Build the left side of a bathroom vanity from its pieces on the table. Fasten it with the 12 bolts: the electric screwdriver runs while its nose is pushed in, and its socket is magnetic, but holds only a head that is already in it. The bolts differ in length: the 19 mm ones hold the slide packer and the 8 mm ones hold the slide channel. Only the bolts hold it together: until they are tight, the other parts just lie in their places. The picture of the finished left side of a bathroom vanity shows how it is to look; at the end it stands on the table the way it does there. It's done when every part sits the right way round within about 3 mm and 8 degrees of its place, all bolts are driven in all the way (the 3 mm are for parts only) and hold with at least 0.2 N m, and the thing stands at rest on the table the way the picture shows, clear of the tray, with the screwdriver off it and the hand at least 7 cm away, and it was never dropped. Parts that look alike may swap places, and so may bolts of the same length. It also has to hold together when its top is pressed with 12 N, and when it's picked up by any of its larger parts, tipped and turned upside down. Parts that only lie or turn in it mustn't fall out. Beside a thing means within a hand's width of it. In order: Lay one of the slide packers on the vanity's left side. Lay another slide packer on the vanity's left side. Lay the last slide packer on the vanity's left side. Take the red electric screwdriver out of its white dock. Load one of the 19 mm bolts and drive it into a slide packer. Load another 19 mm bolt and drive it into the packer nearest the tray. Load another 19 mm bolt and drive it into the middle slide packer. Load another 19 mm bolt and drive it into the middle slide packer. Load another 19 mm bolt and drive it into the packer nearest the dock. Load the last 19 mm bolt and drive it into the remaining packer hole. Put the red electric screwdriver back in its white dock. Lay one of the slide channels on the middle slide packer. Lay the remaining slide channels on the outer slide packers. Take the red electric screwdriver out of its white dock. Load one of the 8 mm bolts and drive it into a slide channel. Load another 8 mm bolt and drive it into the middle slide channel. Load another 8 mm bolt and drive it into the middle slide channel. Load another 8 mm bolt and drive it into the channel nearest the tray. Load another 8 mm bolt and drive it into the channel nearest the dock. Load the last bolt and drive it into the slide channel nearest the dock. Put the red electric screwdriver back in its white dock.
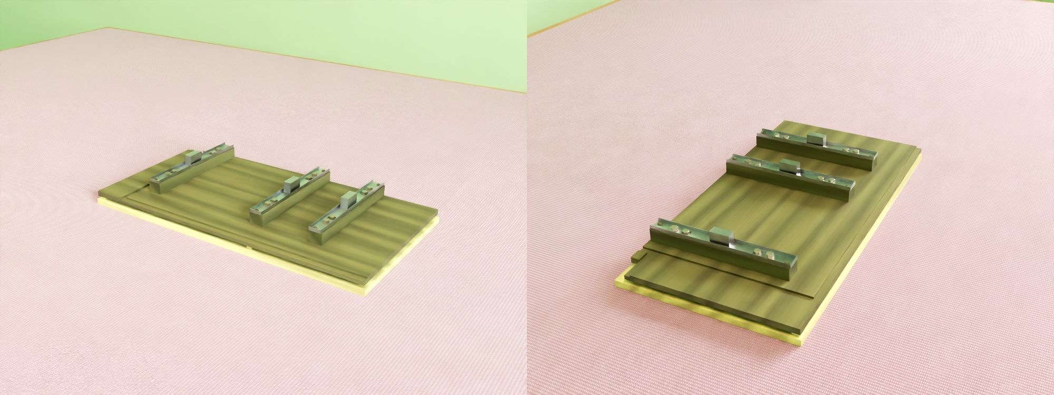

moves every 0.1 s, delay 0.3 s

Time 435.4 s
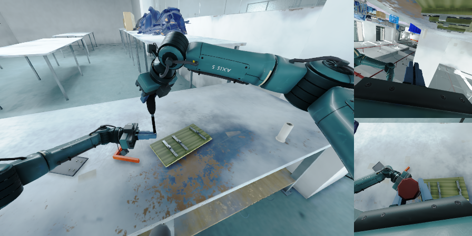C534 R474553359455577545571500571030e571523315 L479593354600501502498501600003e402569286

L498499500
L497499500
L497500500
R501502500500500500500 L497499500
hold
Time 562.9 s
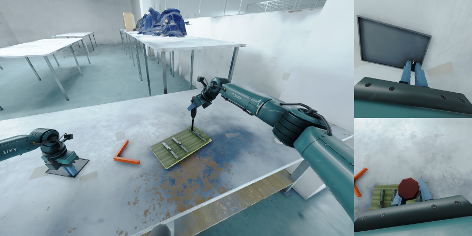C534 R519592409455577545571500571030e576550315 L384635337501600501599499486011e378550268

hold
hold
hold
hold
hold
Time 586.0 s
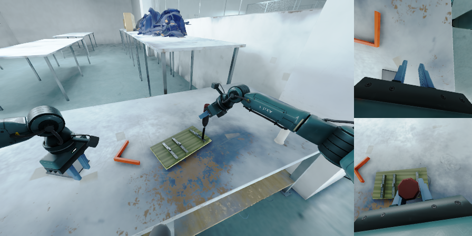C534 R533592392454576546571500571030e600555304 L421601316501600500485500401030e373541258

hold
L500500501
hold
hold
hold
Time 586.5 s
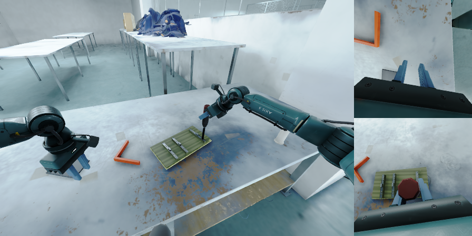C534 R533594392454576546571500571030e600556304 L421601316501600500485500401030e373541259

hold
R500506500
hold
R500506501
hold
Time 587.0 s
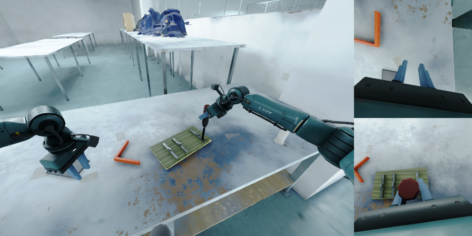C534 R533594392454576546571500571030e600556304 L421601316501600500486500401030e373541259

hold
R500506500
hold
hold
hold
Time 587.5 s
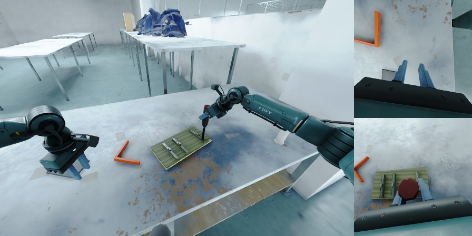C534 R533594392454576546571500571030e600556304 L421601316501600500485500401030e373541259

hold
hold
hold
R500506500
hold
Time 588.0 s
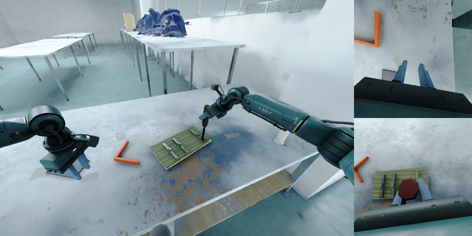C534 R533594392454576546571500571030e600556304 L421601316501600500485500401030e373541259

hold
hold
hold
R500506500
hold
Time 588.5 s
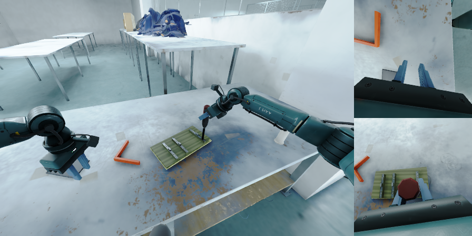C534 R533594392454576545570500572030e600556304 L421601316501600500485500401030e373541259

hold
hold
hold
hold
hold
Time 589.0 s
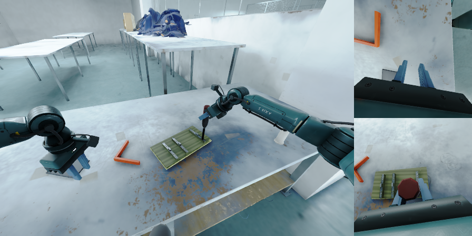C534 R533594392454576546570500571030e600556304 L421601316501600500485500401030e373541259

hold
hold
hold
hold
hold
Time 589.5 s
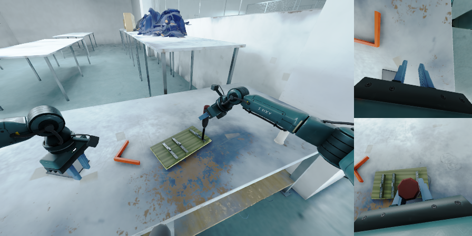C534 R533594392454576546571500571030e600556304 L421601316501600500485500401030e373541259

hold
hold
hold
hold
hold
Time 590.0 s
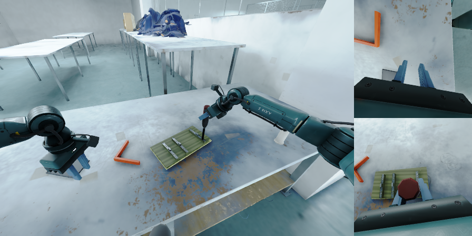C534 R533594392454576546571500571030e600556304 L421601316501600500485500401030e373541259

hold
hold
hold
hold
hold
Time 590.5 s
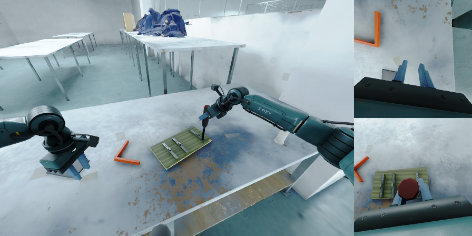C534 R533594392454576546571500571030e600556304 L421601316501600500485500401030e373541259

hold
hold
hold
hold
hold
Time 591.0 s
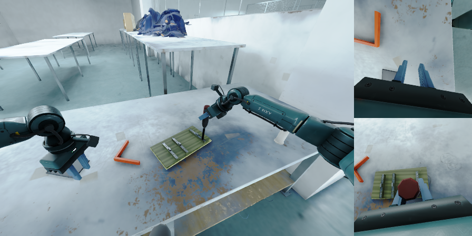C534 R533594392454576546571500571030e600556304 L421601316501600500485500401030e373541259

hold
hold
hold
hold
hold
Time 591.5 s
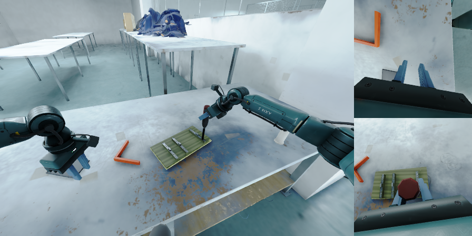C534 R533594392454576546571500571030e600556304 L421601316501600500485500401030e373541259

hold
hold
hold
hold
hold
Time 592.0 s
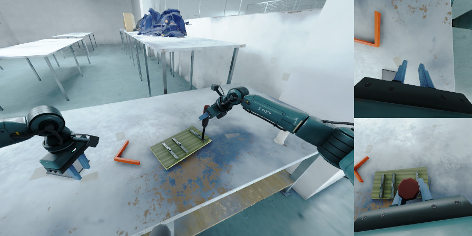C534 R533594392454576546571500571030e600556304 L421601316501600500485500401030e373541259

R500505500
R501501498501500501500
R504497494504500503500
R509498489509500507500
R512499484513500510500
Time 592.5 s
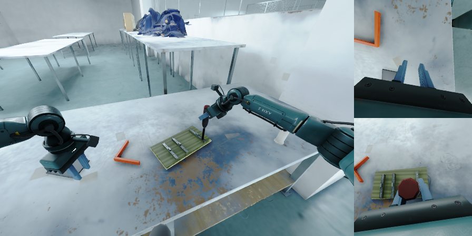C534 R533594392454576546571500571030e600556304 L421601316501600500485500401030e373541259

R514500481515500511500
R515502480515500512500
R515504480515500512500
R514504481514500510500
R510502486509500506500
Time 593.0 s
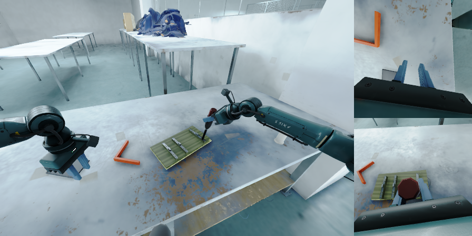C534 R537593385445560558571497570030e612560292 L421601316501600500485500401030e373541258

R506498491503500502500
R503491495
R503486498499500499500
R505484499
R510483500499503500500
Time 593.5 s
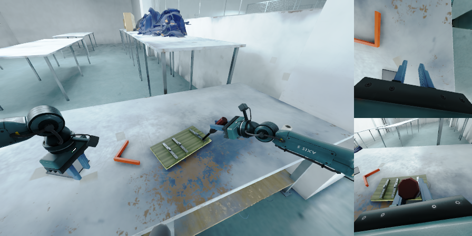C534 R543594377437538568572494569030e622562279 L421601316501600500486500401030e373541258

R525485503497508500500
R539487507495513500500
R549488510494517501500
R553488512493518501500
R556488513493519500500
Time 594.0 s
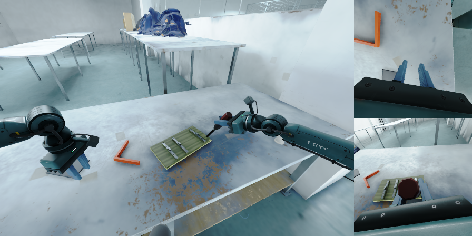C534 R549587377441541570575495566030e624558276 L421601316501600500485500401030e373541258

R555488513493519500500e505488495
R554488511493519500500 Le500497500
R554487510493518500500e502492499
R554486510492518500500 Le500497500
R554488509492519500500e498499504
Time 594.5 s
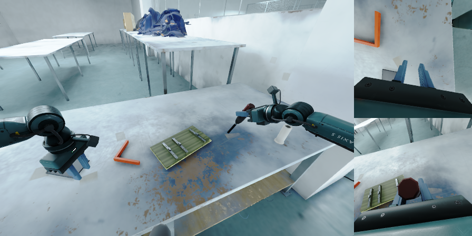C534 R576581383465550579592502539030e628552271 L421601316501600500485500401030e373541258

R554484510493519499500
R555490509492519499500
R554487510493518500500
R554487509493518500500
R554485508493519500500
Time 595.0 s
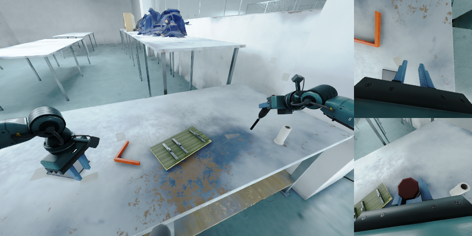C534 R605576388492561579600505506030e628550272 L421602316501600500486500401030e373542258

R552485508493519499500
R549486508494517499500
R544488507494515499500
R537492506495513500500
R527496505496510499500
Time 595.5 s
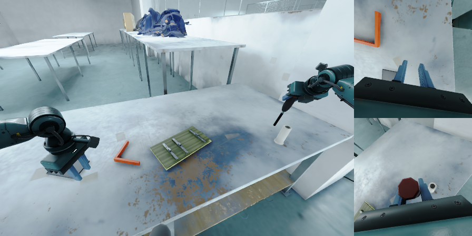C534 R634569393517571568596504472030e623548282 L421602316501600500485500401030e373542258

R515503503498506499500
R506506501
R501505500
hold
hold
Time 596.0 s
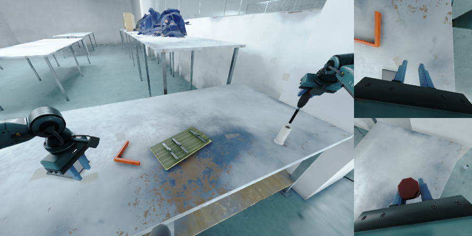C534 R651567395530577557588501453030e614543294 L421602316501600500486500401030e373542258

hold
R500499500
hold
hold
hold
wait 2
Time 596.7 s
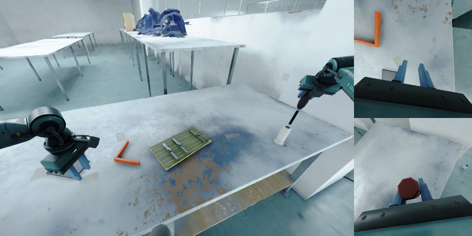C534 R651568395530576557588501452030e614543294 L421602316501600500486500401030e373542258

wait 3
R499502500
R499508499
R499514499501500499500
R500519499
R500524499
R500528499
R499530500
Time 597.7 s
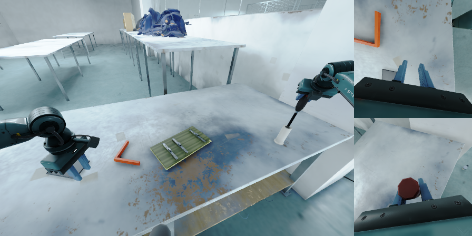C534 R651572395531576558588500452030e615545293 L421602316501600500485500401030e373542258

R500530500
R500529500
R500527499
R499522499
R500516499
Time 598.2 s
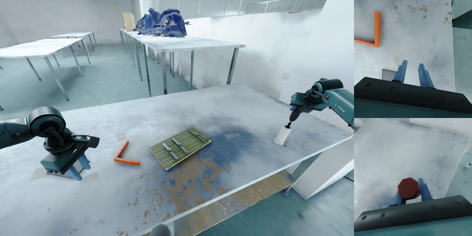C534 R651588395531575558588500452030e616551291 L421602316501600500485500401030e373542258

R500510499
R500509499
R500507500
R500505500
R500503500
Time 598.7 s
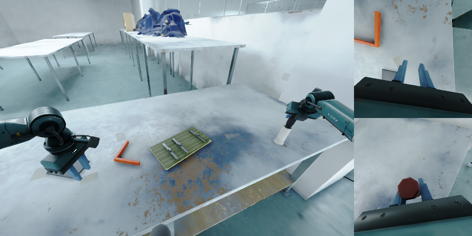C534 R651598395531576558588500452030e615555290 L421602316501600500486500401030e373542258

hold
hold
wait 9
R500502500499500500522
hold
R500501500
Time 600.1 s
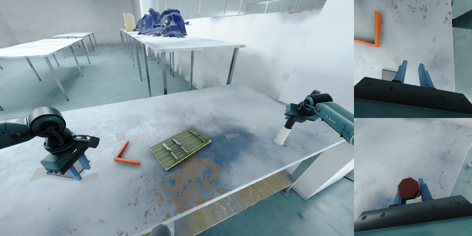C534 R651600395531575558588500452030e615556291 L421602316501600500485500401030e373542258

hold
hold
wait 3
R499498498
R497492494
R494485489
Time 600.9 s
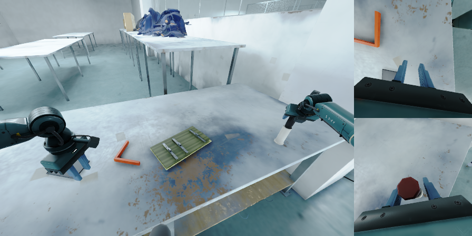C534 R651600395531576557588500452052e614556291 L421602316501600500485500401030e373542258

R491478483
R488474480
R488470478
R488470479
R490474481
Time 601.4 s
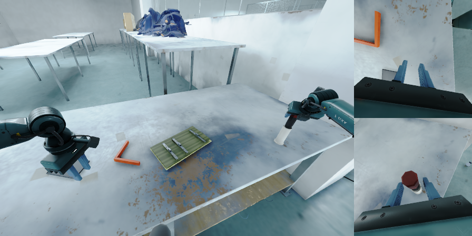C534 R648593390532576557588500452052e620555285 L421602316501600500486500401030e373542258

R492480485500500501500
R494486489
R496492494
R498496498
hold
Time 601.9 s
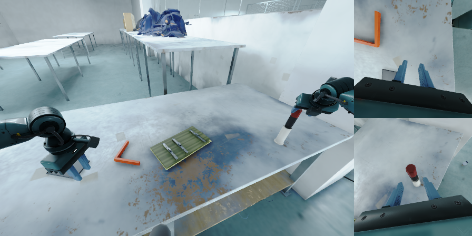C534 R643580380531575558588500452052e627549275 L421602316501600500486500401030e373542258

hold
hold
hold
hold
hold
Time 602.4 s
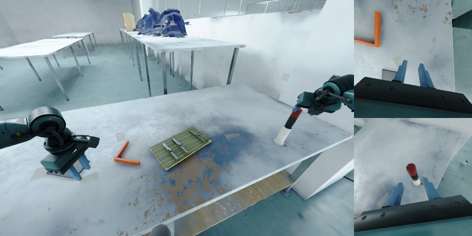C534 R642579379531576558588500452052e628549273 L421602316501600500485500401030e373542258

hold
hold
hold
hold
hold
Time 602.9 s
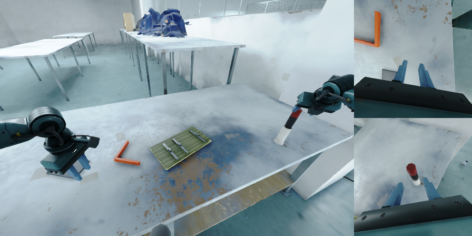C534 R642579379531576558588500452052e628549273 L421602316501600500485500401030e373542258

done
